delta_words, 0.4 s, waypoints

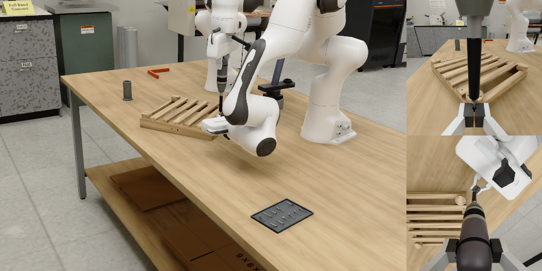R 74 352 1476, 0 100 0, -41 0 -91, 35. L 78 539 1467, -44 0 90, 90 0 44, 2. Camera 658, 1 38 92, 100 -3 0

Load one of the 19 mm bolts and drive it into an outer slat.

R down 4 close 35 L right 0 close 2
